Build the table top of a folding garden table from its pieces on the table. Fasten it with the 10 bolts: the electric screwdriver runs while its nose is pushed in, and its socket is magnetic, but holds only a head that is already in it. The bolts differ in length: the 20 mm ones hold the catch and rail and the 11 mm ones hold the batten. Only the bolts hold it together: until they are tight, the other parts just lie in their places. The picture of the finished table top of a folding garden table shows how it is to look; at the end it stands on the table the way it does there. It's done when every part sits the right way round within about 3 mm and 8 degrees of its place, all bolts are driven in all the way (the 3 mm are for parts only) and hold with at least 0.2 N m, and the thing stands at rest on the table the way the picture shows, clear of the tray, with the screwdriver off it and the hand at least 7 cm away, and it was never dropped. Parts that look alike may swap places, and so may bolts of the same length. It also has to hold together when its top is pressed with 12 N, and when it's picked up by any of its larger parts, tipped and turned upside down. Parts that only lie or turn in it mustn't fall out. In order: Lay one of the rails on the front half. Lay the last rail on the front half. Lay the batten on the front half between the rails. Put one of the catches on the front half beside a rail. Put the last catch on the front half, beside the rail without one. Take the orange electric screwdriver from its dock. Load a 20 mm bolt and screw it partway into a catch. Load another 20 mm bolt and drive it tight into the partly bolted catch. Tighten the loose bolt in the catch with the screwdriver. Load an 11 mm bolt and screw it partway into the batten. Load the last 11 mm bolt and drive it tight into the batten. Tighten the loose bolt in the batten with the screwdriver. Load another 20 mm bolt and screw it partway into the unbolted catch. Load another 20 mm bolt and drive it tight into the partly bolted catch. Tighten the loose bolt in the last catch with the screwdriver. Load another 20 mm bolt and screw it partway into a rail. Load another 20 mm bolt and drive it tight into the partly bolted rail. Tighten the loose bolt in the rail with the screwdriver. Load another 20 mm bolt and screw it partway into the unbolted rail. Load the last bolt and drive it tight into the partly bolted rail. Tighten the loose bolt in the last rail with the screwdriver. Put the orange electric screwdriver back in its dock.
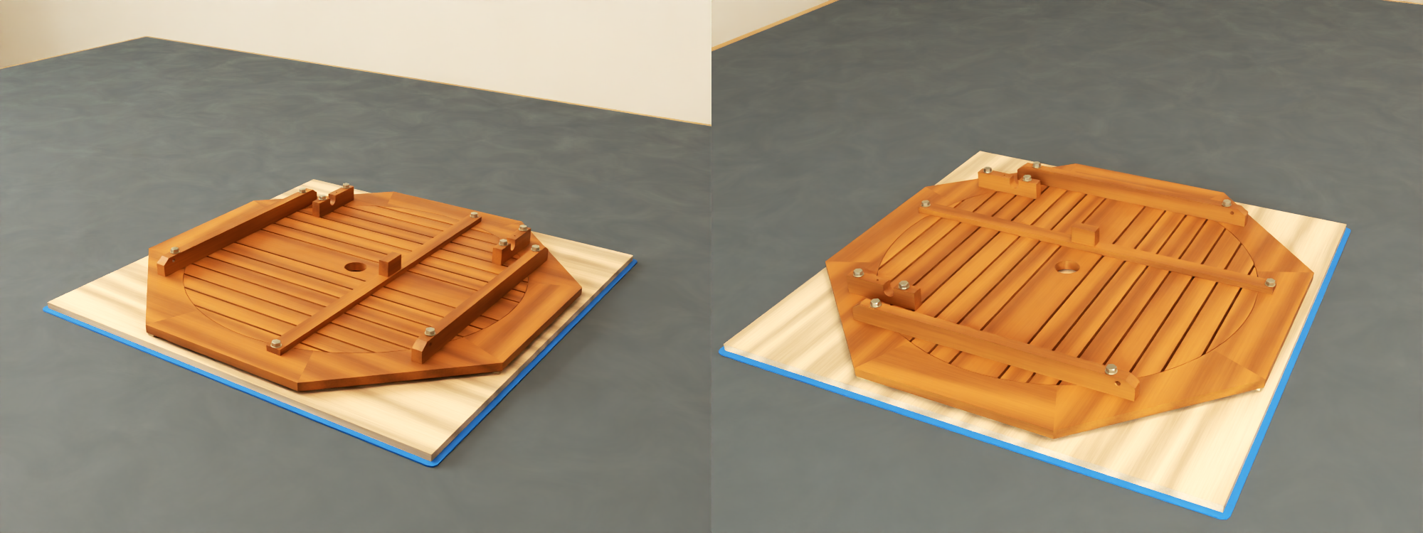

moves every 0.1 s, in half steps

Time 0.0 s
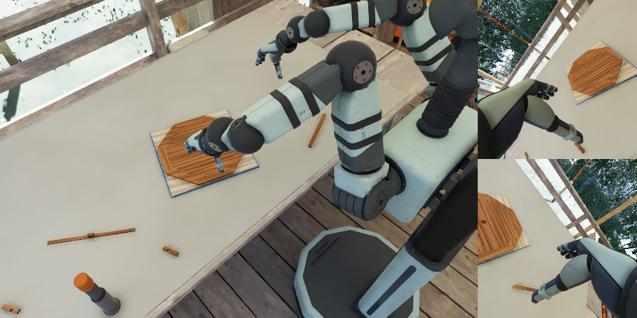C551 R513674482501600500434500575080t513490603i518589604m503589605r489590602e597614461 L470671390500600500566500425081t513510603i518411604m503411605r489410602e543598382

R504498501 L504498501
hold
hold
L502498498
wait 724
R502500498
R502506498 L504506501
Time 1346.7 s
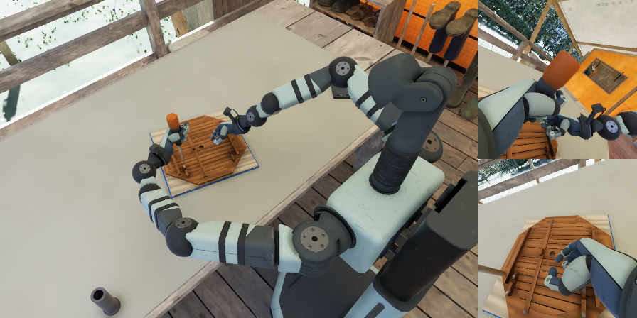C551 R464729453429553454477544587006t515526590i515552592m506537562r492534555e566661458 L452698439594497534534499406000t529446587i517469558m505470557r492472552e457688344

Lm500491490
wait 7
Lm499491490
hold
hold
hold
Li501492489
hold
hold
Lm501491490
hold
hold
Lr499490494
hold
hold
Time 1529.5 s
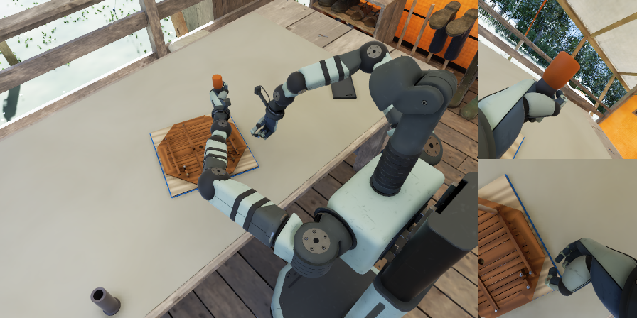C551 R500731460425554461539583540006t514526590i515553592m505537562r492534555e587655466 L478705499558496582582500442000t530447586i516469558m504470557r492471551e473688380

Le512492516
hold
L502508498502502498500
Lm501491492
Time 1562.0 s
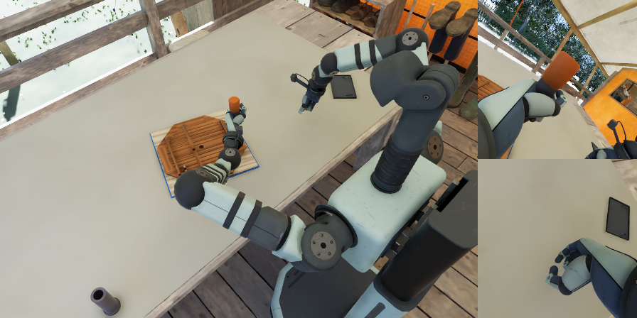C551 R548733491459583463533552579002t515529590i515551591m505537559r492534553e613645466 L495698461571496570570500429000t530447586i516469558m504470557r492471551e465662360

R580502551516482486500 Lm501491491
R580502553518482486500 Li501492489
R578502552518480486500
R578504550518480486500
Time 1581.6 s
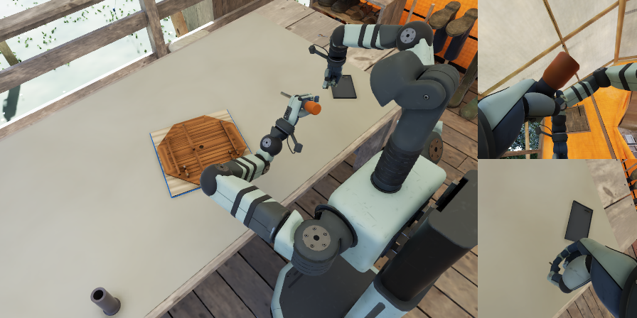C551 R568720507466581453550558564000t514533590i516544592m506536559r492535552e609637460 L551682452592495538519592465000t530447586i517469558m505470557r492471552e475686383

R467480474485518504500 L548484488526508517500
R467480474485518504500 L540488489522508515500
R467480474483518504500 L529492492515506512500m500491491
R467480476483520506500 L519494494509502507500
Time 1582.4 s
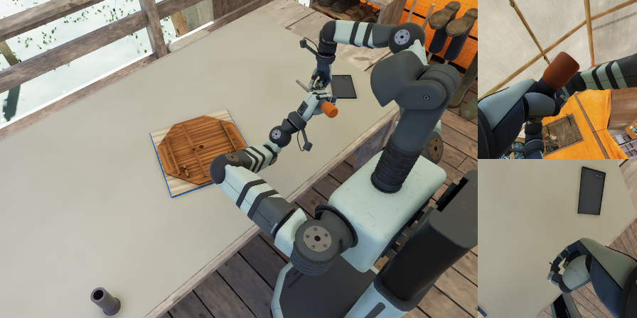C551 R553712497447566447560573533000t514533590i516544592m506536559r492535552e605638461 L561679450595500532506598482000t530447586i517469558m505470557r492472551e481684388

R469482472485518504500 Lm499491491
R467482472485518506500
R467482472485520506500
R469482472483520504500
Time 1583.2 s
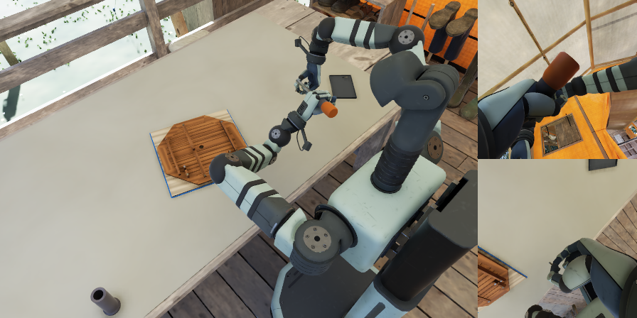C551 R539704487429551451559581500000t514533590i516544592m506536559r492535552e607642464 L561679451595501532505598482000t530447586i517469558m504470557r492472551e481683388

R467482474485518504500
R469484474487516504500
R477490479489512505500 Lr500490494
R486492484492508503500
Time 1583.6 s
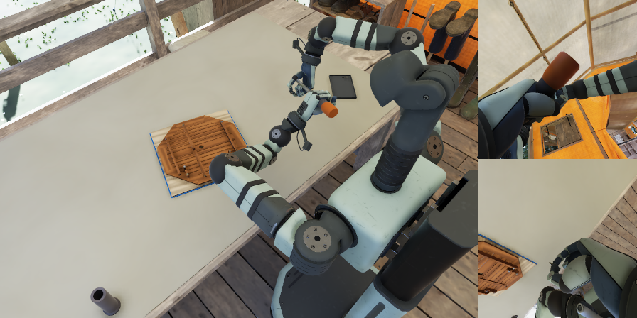C551 R532701482422544456555582483000t514533590i516544592m506536559r492535552e609646466 L562679450595501532505598482000t530447586i517469558m505470557r492472551e481684388

R493496491
hold
hold
hold
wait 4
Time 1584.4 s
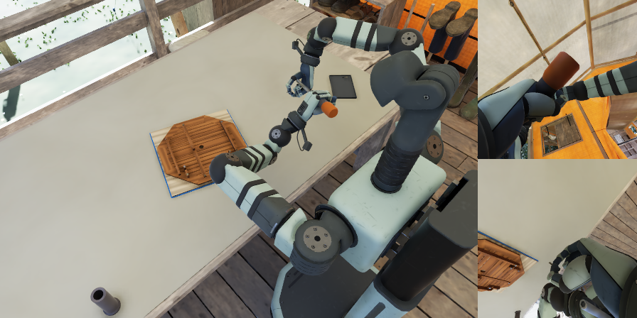C551 R531700481420542457554582480000t514533590i516544591m506536559r492535552e609646467 L562679450595501532505598482000t530447586i517469558m504470557r492471551e481684388

hold
Lm499491490
hold
hold
hold
Lm500491491
Lr499491494
hold
hold
Lm501491491
hold
hold
hold
hold
hold
Lm500491491r499491493
hold
hold
hold
hold
hold
hold
hold
hold
Lr499490494
hold
hold
Lm499491491
hold
hold
hold
Lr500491494
hold
Lm501491491
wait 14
L500498498500498500500
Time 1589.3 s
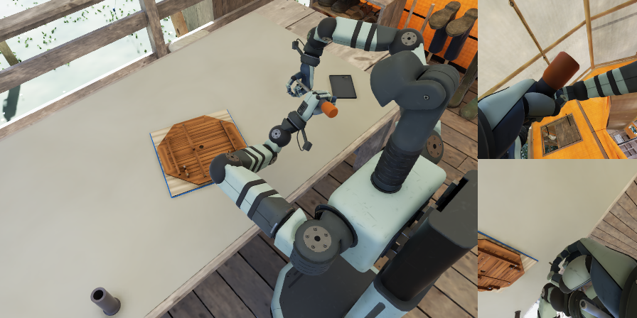C551 R531700481420542457554582480000t514533590i516544591m506536559r492535552e609646467 L562679450595501532505598482000t530447586i517469558m505470557r492471551e481684388

L500496498498496498500r499491493
L502496500497496496500
L503494504495492493500m499490492
L505492507491486489500
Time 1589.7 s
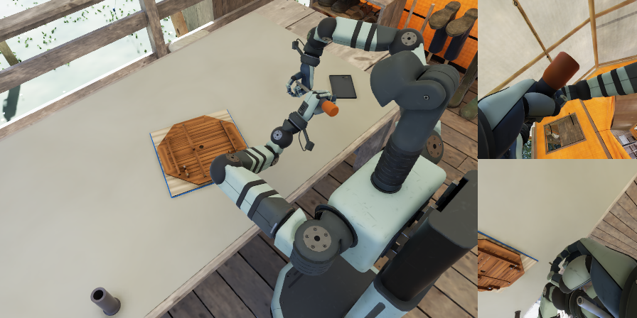C551 R531700481420542457554582480000t514533590i516544591m506536559r492535552e609646467 L562679452593498536510597480000t530447586i517469558m505470557r492472551e481685389

L507492509488482484500
L509492511486480482500
L511490511486478480500
L511490511486478480500
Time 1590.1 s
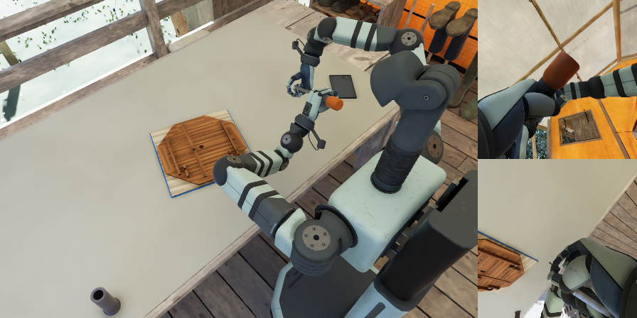C551 R531700481420542457554582480000t514533590i516544591m506536559r492535552e609646467 L563677455586490549527593473000t530447586i517469558m504469557r492472551e483689390

L509492511486478480500m501491491e515546506
L504494513488480482500e514556502
L496502518490486487500
L491508521493492493500r500490494
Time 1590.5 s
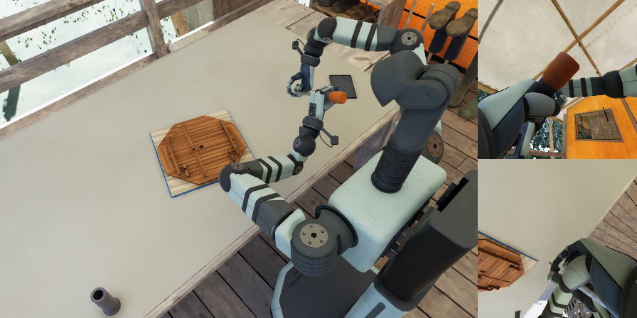C551 R531700481420542457554582480000t514533590i516544591m506536559r492535552e609646467 L564676459577484562542585470000t530447586i517469558m505470557r492472551e486698391

L488508517498496498500
L489508511500498500500
R501496496
hold
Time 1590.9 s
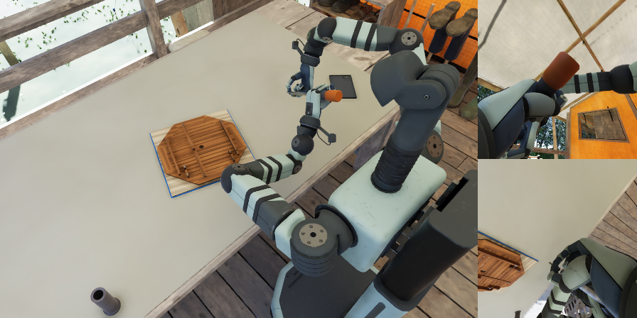C551 R531700481420542457554582480000t514533590i516544591m506536559r492535552e609646467 L562678463575483564544584470000t530447586i517469558m505470557r492471551e487699391

hold
hold
Lr499491494
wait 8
Lm499491491
hold
hold
Lm500491491
hold
hold
Lr499491493
hold
hold
Lm501491491
hold
hold
hold
hold
hold
hold
hold
Lm500491491
hold
hold
hold
hold
hold
Lr500490494
hold
hold
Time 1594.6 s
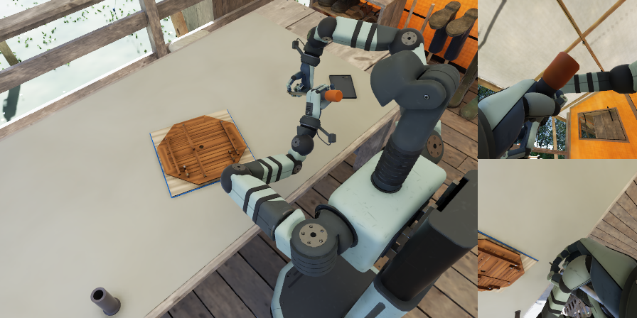C551 R531700481420542457554582480000t514533590i516544591m506536559r492535552e609646467 L562678463575483564544584470000t530447586i517469558m504470557r492471551e487699391

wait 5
Lm499491491
Lr499491494
hold
hold
hold
hold
Lm501491491
hold
hold
Li501493489
hold
hold
hold
hold
R501498496 Lr499491493
R501498494498500502500
R501496492496500501500
hold
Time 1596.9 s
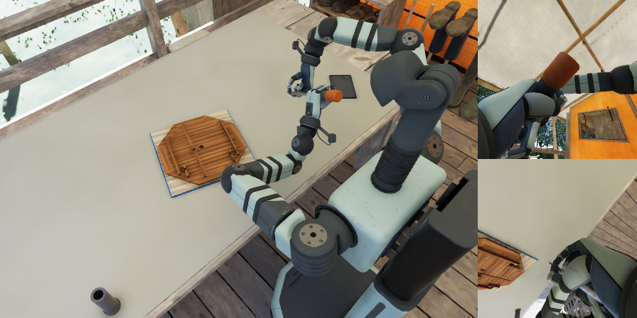C551 R531700481420541456553582479000t514533590i516544591m506536559r492535552e610646467 L562678463575483564544584470000t530447586i517469558m505470557r492472551e487699391

R501498494
Li501492490
R501498494
hold
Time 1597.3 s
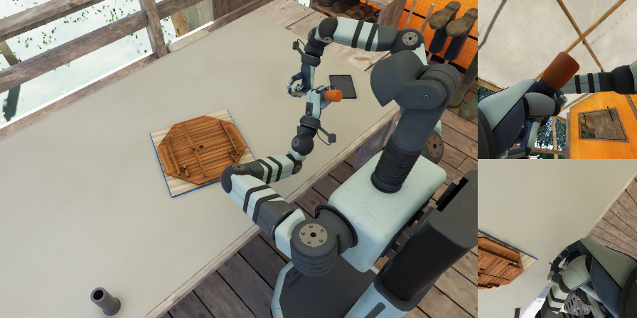C551 R531699480420541456553582478000t514533590i516544591m506536559r492535552e610646467 L562678463575483564544584470000t530447586i517469558m505470557r492472551e487699391

hold
R501498496
R503498494 Lr500490494
hold
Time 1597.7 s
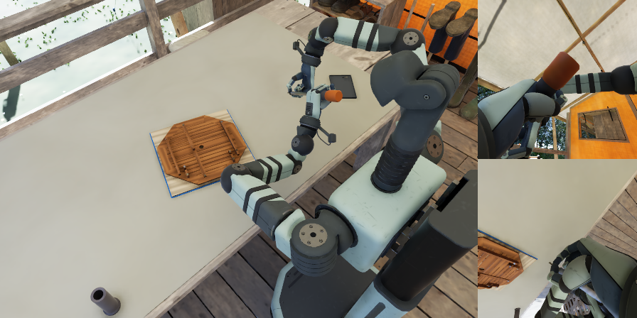C551 R531699480420541456553582478000t514533590i516544592m506536559r492535552e610646467 L562678463575483564544584470000t530447586i517469558m505470557r492472551e487699391

R501496496
hold
hold
Lm499491491
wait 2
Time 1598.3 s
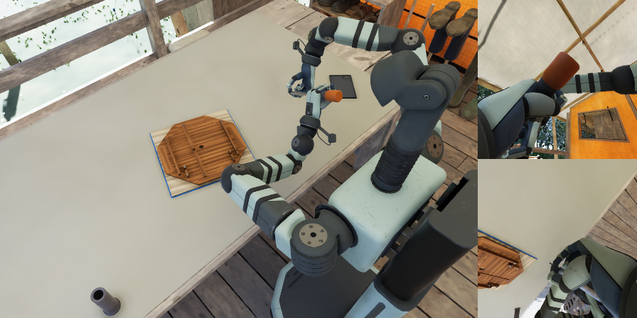C551 R531699480420541456553582478000t514533590i516544592m506536559r492535552e610646467 L562678463575483564544584470000t530447586i517469558m505470557r492471551e487699391

Lm500491491
Lr499491494
hold
hold
hold
Lm501491491
hold
hold
hold
hold
hold
hold
hold
Lm500491491
hold
hold
hold
hold
hold
hold
hold
Li502492490
hold
hold
hold
Li501492490r499491493
hold
hold
hold
hold
hold
Lm499491491
hold
Li501492490
hold
Lm500491491
Lr500490494
hold
Lm501491491
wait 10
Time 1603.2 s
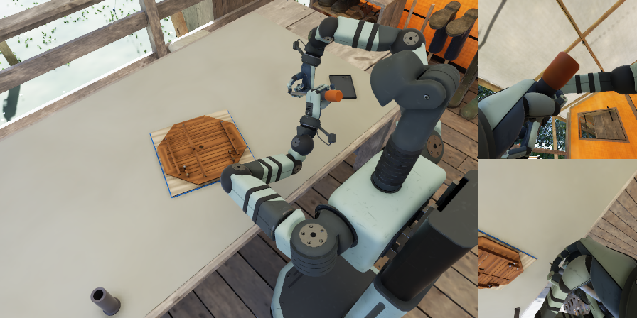C551 R531699480420541456553582478000t514533590i516544592m506536559r492535552e610646467 L562678463575483564544584470000t530447586i517469558m505470557r492471551e487699391

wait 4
Lm500491491
R501500496t500501500 Lr499491493
Rt500501500i500499500
Rt500499500i500501500
hold
Rt500498500i500502500
Rt500495500i499505500m500500501r500500502
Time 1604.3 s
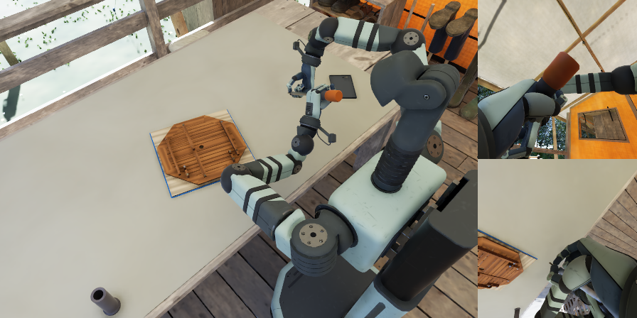C551 R531699480420541456553582478000t514532590i516545592m506537559r492535552e610646467 L562678463575483564544584470000t530447586i517469558m505470557r492472551e487699391

Rt500494500i499507500m500500502r500499503
hold
Rm500500502
Rr500500501
Lr499490494
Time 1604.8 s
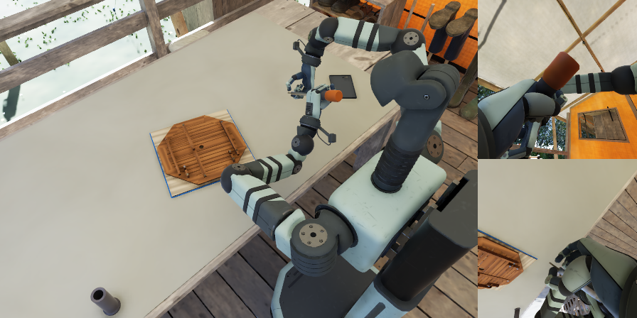C551 R531699480420541456553582478005t514526590i515552592m506536562r492534555e610646467 L562678463575483564544584470000t530447586i517469558m505470557r492472551e487699391

hold
Lm499491491
Li500492490
hold
hold
Li501492490
hold
Lm501491491
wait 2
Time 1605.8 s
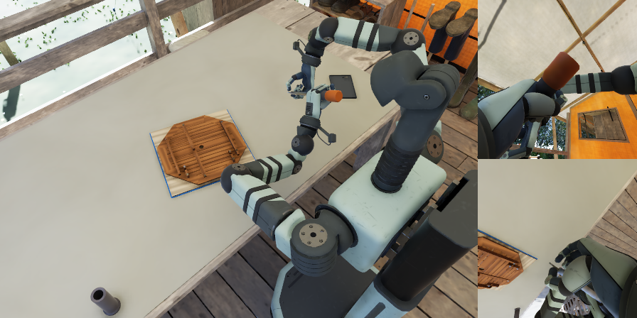C551 R531699480420541456553582478006t514526590i515552592m506536562r492534555e610646467 L562678463575483564544584470000t530447586i516469558m505470557r492471551e487699391

hold
Li502492490
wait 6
Li501492490r500491493
hold
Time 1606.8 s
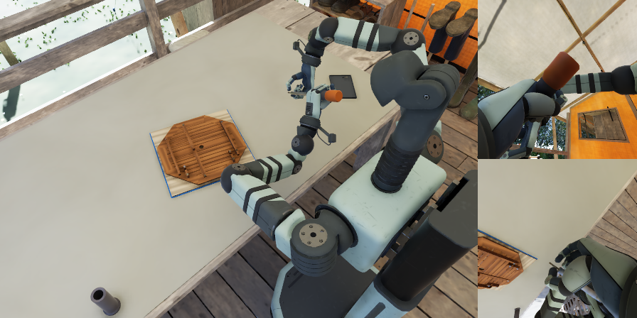C551 R531699480420541456553582478006t514526590i515552592m506536562r492534555e610646467 L562678463575483564544584470000t530447586i517469558m505470557r492472551e487699391

hold
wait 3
Lm500490492
hold
hold
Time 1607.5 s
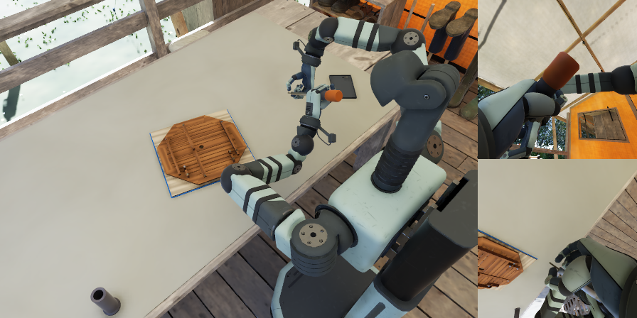C551 R531699480420541456553582478006t514526590i515552592m506536562r492534555e610646467 L562678463575483564544584470000t530447586i517469558m505470557r492472551e487699391

hold
hold
hold
Lm500491491r499490494
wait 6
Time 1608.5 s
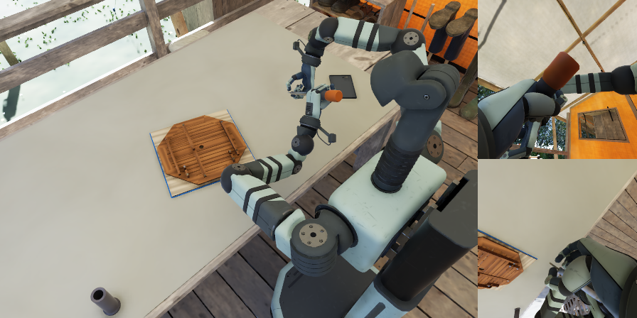C551 R531699480420541456553582478006t514526590i515552592m506536562r492534555e610646467 L562678463575483564544584470000t530447586i517469558m505470557r492471551e487699391

hold
hold
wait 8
Lr499491493
hold
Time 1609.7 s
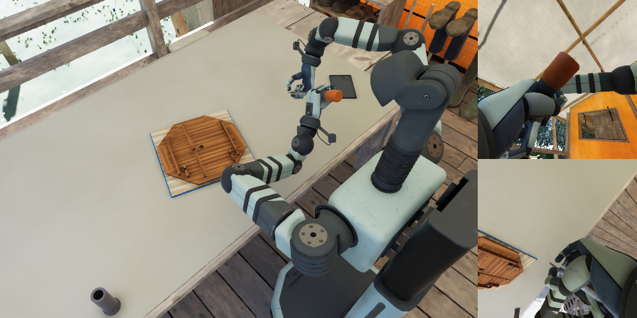C551 R531699480420541456553582478006t514526590i515552592m506536562r492534555e610646467 L562678463575483564544584470000t530447586i517469558m505470557r492472551e487699391

Li500492490
hold
hold
Li501492490m500491490
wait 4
Lm500491491
hold
Li502492490
hold
hold
hold
Lr500490494
hold
Li501492490
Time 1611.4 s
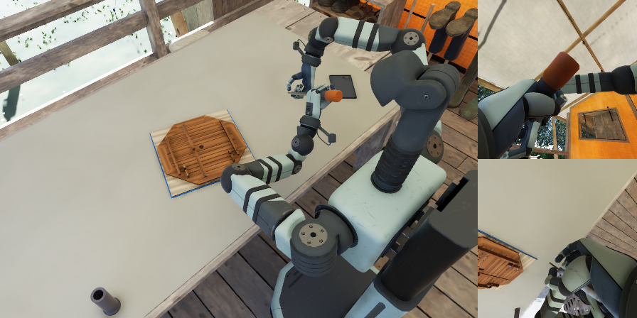C551 R531699480420541456553582478006t514526590i515552592m506536562r492534555e610646467 L562678463575483564544584470000t530447586i517469558m504470557r492472551e487699391

hold
hold
hold
hold
hold
Lr499490494
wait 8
Lr499491494
Lm500490492
hold
hold
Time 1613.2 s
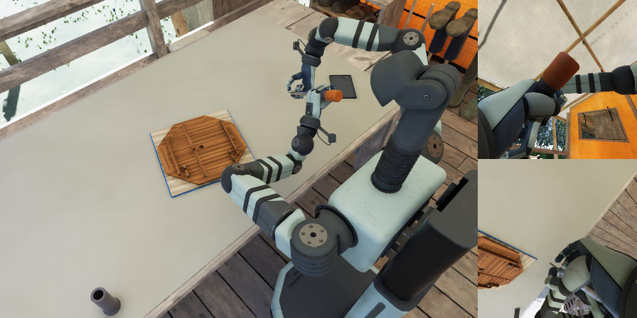C551 R531699480420541456553582478006t514526590i515552592m506536562r492534555e610646467 L562678463575483564544584470000t530447586i517469558m504469557r492471552e487699391

Lm500491491
hold
hold
hold
hold
Lr499491493
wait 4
Li500492489
hold
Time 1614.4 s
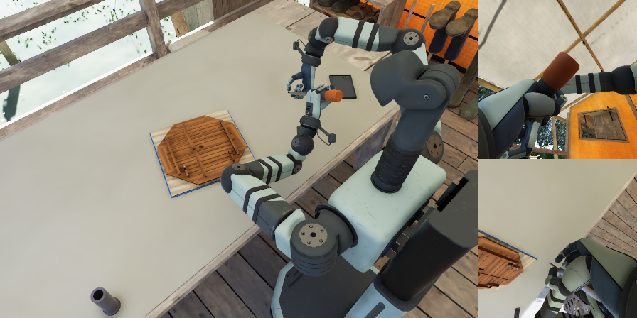C551 R531699480420541456553582478006t514526590i515552592m506536562r492534555e610646467 L562678463575483564544584470000t530447586i516469558m504470557r492472551e487699391

hold
hold
Li501492490
hold
hold
hold
Li502492490m501491491
Lr500491494
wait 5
Lm500491491
hold
hold
hold
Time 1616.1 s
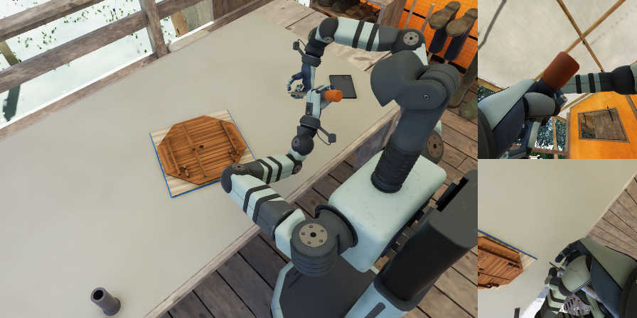C551 R531699480420541456553582478006t514526590i515552592m506536562r492534555e610646467 L562678463575483564544584470000t530447586i517469558m505470557r492472551e487699391

R504496499 L501494492i501492490m499491491
R510492503 L506490487
R510490499502498502500 L494490483496500498500
R505494489505496505500 L470494480491500495500
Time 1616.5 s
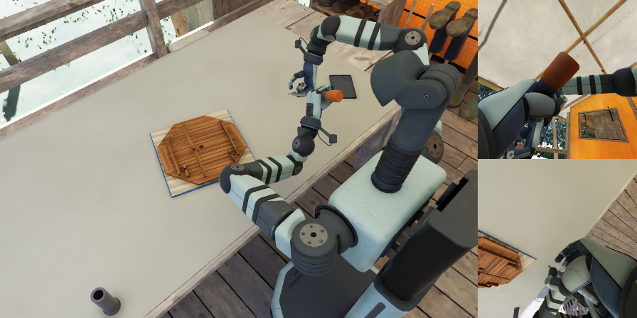C551 R533698481420540455553582479006t514526590i515552592m506536562r492534555e611646467 L562677461575483564545584469000t530447586i517469558m504470557r492471551e486699391

R488502470509492507500 L442500480487502492500
R464514449513488508500 L420506482483502490500
R446524437515488508500 L406508480481502488500
R438526434517486510500 L402508479481504488500
